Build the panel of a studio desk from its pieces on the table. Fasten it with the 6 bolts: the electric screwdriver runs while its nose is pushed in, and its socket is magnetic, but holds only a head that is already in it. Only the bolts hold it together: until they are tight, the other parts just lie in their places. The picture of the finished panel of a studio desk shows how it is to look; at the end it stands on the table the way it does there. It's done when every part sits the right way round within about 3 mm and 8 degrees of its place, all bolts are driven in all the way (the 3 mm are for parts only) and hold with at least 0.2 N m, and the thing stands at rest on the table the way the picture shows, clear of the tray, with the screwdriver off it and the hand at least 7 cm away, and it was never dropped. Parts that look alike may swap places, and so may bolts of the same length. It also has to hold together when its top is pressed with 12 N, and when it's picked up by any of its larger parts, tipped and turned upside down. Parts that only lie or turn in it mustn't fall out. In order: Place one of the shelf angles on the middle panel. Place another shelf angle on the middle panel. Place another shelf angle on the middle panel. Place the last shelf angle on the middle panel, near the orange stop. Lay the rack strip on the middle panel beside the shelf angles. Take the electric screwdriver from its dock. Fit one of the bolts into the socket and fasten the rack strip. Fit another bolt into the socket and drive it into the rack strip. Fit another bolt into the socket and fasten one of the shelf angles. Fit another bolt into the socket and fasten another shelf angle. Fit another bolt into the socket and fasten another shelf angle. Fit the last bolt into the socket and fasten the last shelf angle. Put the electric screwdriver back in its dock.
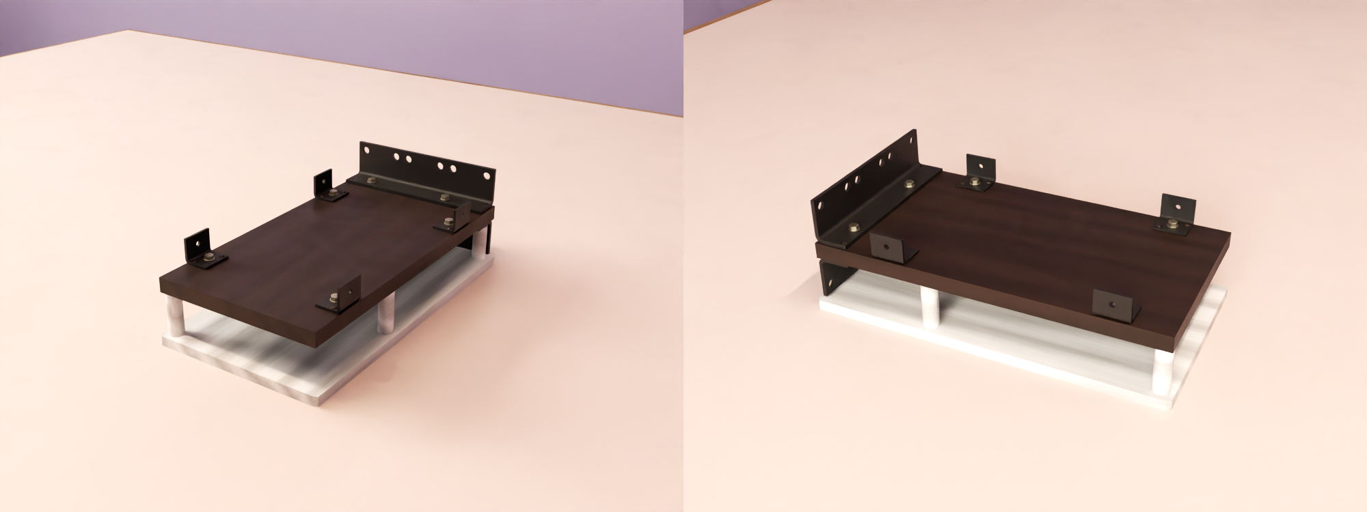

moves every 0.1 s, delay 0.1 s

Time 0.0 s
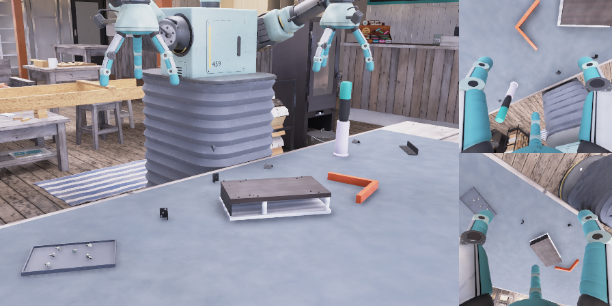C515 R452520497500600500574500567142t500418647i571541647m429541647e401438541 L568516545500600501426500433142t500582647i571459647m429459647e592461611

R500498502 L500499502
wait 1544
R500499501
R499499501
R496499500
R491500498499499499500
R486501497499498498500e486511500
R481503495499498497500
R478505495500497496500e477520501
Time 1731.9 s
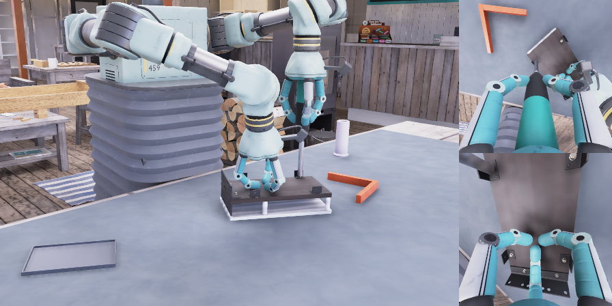C515 R520579491510597522461524411012t500486633i512507632m488507632e448496480 L543543508501600500502500400027t500522646i517490646m481489646e566479574

L498491500i499501499
hold
Lt500496499i497502499m503503499
Lt500498500m503502499
Lt500490496i487508493m514508493
Ri501502503 Lt500481491i477514486m524514486
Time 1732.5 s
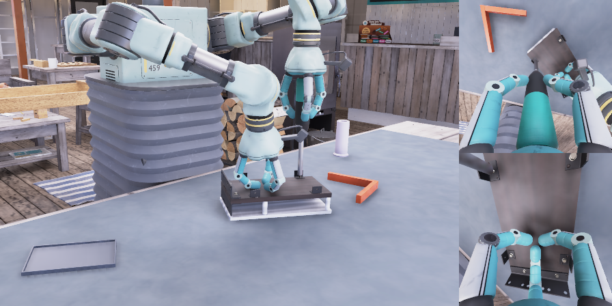C515 R520579491510597522461524411012t500486633i512507632m488507632e448496480 L543541508501600500502500400030t500523647i518489647m479488647e566478574

Lt500477488i472516481m528517482
hold
Li474515482
hold
hold
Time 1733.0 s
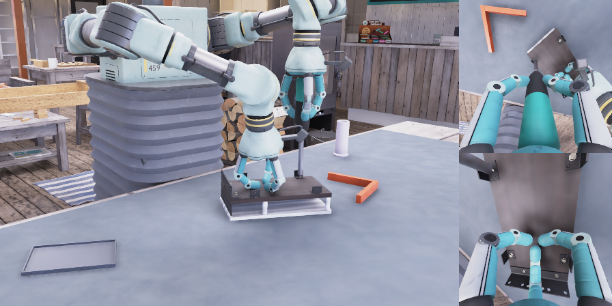C515 R520579491510597522461524411012t500486633i511507633m488507632e448496480 L543540508501600500502500400026t500522646i516490646m481489646e566478574

Ri502502503
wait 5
Ri503502503
Rm497505505 L499499500
L499500501
L498502501
L499502501
L499501500
L500500500
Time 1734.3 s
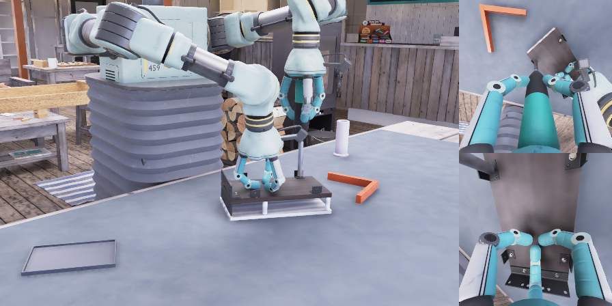C515 R520579491510597522461524411012t500486633i512507633m488507633e448496480 L542541508501600500502500400026t500522646i516490646m481489646e566478574

Li475516483
hold
Rm496506504
L500501501500501500500
hold
hold
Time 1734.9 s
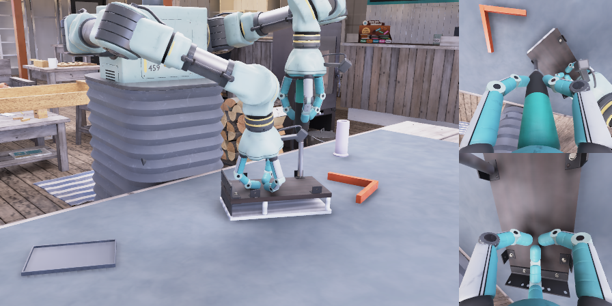C515 R520579491510597522461524411012t500486633i512507633m488507633e448496480 L543541508501600500501500400026t500522646i516490646m481489646e566478574

hold
L499501500
hold
hold
L499501500500501500500i475515483
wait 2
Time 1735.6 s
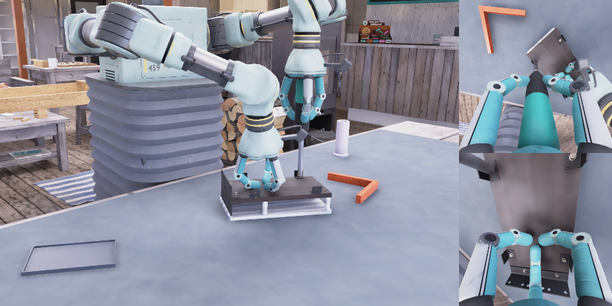C515 R520579491510597522461524411012t500486633i512507633m488507633e448496480 L543542508501600500500500400026t500522646i516490646m481489646e566479574

L500501501
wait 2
Lt500478488
Rm495506504
L500501501500501500500
Lm527517482
hold
L499501500
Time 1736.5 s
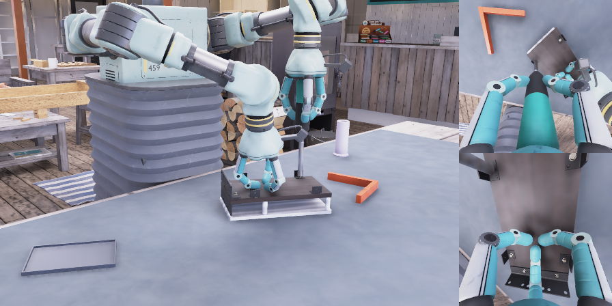C515 R520579491510597522461524411012t500486633i512507633m488507632e448496480 L543542508501600499499499400026t500522645i516490646m481489646e566479575

hold
hold
L499502500m526517483
L499502500500501500500
Ri503502503
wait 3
Ri504502503
L499502501i475515484
L499502501500501500500
hold
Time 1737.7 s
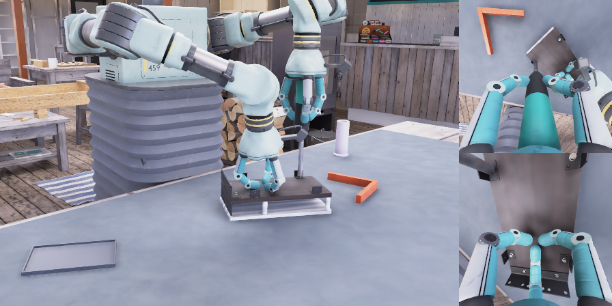C515 R520579491510597522461524411012t500486633i512507632m488507632e448496480 L543542508501600499498499400026t500522646i516490645m481489646e566479575

hold
hold
Ri504501503m495506505
L499502500
hold
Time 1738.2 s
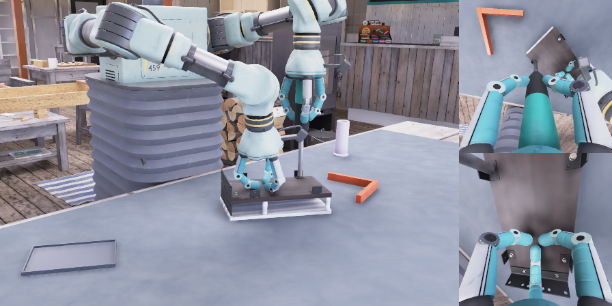C515 R520579491510597522461524411012t500486633i512507632m488507632e448496480 L543542508501600499497499400026t500522646i516490645m481489646e566479575

L499502500501501500500
hold
Li476516484
L500502501
hold
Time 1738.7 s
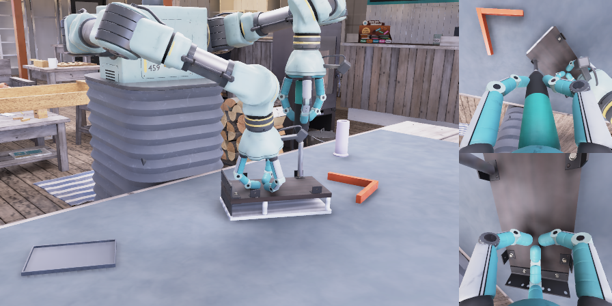C515 R520579491510597522461524411012t500486633i512507632m488507632e448496480 L543542508500600500496500400026t500522645i516490645m480489646e566479574

hold
L499502500
L499502500500501500500
hold
Rm495506506
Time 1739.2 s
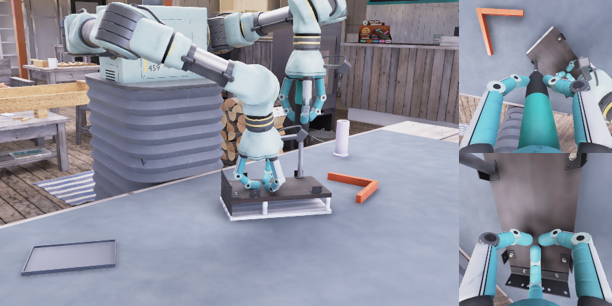C515 R520579491510597522461524411012t500486633i512507632m488507632e448496480 L543542508500600500496500400026t500522646i516490645m481489646e566479574

Ri503501504
hold
hold
hold
L500502501500501500500
Rm494506505
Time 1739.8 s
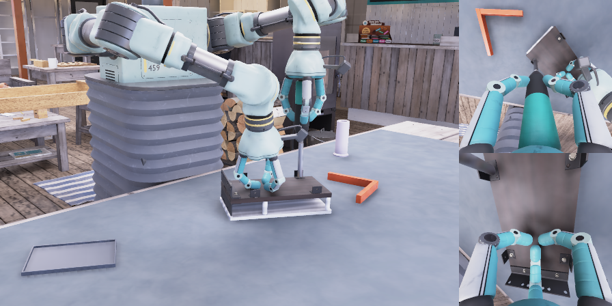C515 R520579491510597522461524411012t500486633i512507633m488507633e448496480 L543542508500600500495500400026t500522646i516490645m481489646e566479574

L499503501
Ri504501503
L499502500
hold
L500502500500501500500
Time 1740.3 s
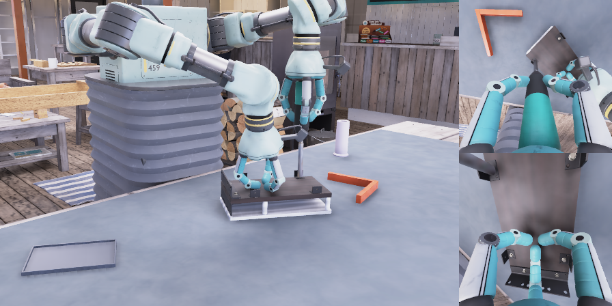C515 R520579491510597522461524411012t500486633i512507633m488507633e448496480 L542543508500600499494499400026t500522646i516490645m481489646e566479574

hold
hold
Ri504502502m494507504
L499502501t499477488
hold
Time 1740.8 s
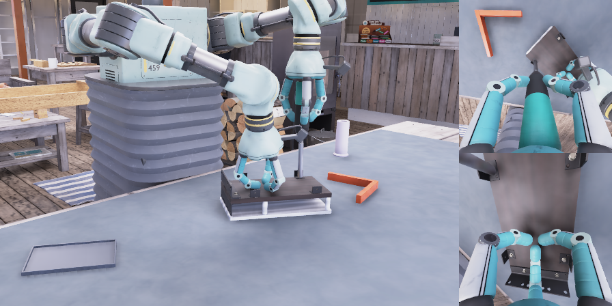C515 R520579491510597522461524411012t500486633i512507633m488507633e448496480 L543543508500600499493499400026t500522646i516490645m481489646e566479574

L499502501
L499502500500501500500
Le500507498
hold
hold
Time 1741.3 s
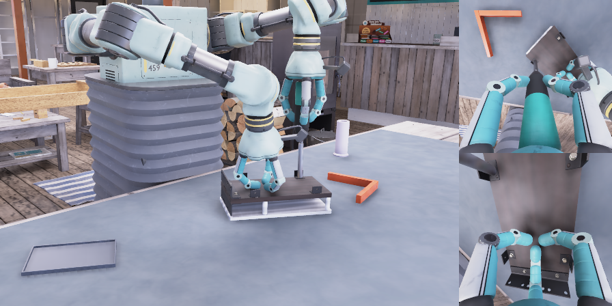C515 R520579491510597522461524411012t500486633i512507632m488507632e448496480 L543543508500600499493499400026t500522646i516490645m481489646e566479574

Rm494506506 Lt499477488
Ri503501504 Lt499479489i479516486m527515483
Lt499479489i485520488m532510483
Lt499479489i487522488m533508483
Lt499479488i487522487m533508482
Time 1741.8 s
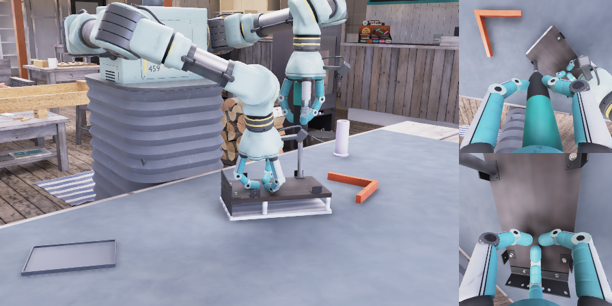C515 R520579491510597522461524411012t500486633i512507633m488507632e448496480 L543543508500600499493499400024t500521645i510487644m477494646e566480575

R499499500500500500500 L499499500500500500500t499479489i489524488m536505482
Lt499479489
Lt499479489i487524487m535506482
Ri502501501 Lt499478489i477518484m526514483
Rm496504503 Lt499479489i472511483m519518485
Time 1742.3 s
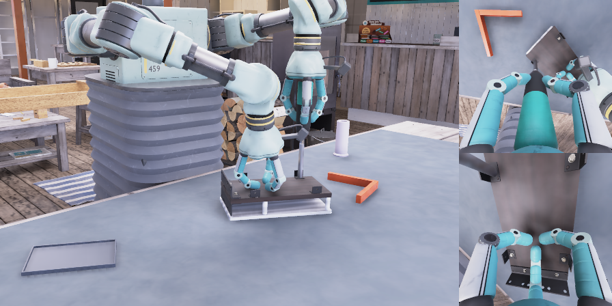C515 R520579491510597522461524411014t500486633i513507635m486508634e448495480 L543543508500600499494500400023t500520645i521496646m489486644e566480575

Ri501500500 Lt499479489i469508483m516520486
Rm497503503 Lt499479489i469507483m516521486
Ri500500499m497503502 Lt499479489i469508483m517521485
Rm497502502 Lm518522485
R498503500i498500498m498502501 Lt499484492i476506488m513518489
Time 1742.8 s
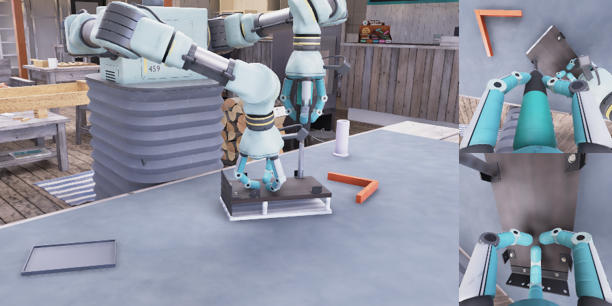C515 R520579491510597522461524411015t500486633i514507634m487509634e448495480 L543543508500600500493500400023t500519645i519494646m487486645e566480575

R498508500 L498499500t500489495i483504493m509515493
R498510500 L498498500t500492496i489502495m507512495
R499509501i499500500m498502503 Lt500494497i493502497m506509496
R499508501 Lt500496498i496501498m504504498
Rm499503504 Lt500499500i500501500m502500500
